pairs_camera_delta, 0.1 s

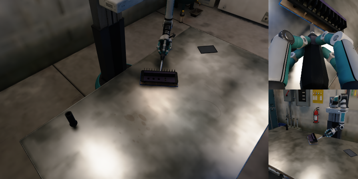R 228 -286 1397, -18 97 -18, -90 -9 43, 26, tips 0 -21 144, 20 -7 145, 12 17 145, -13 17 145, -21 -8 145. Base. Camera 973, -1 -65 -76

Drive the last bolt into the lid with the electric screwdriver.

position x=+0 y=+1 z=-1 rotation rx=+0.2 ry=+0.1 rz=-0.1 grip=-14 thumb thumb_x=+1 thumb_y=+28 thumb_z=-20 index index_x=-42 index_y=+8 index_z=-39 middle middle_x=-25 middle_y=-27 middle_z=-28 ring ring_x=+25 ring_y=-25 ring_z=-24 little little_x=+39 little_y=+6 little_z=-30 | base forward=+0 left=+0 turn_left=+0.0
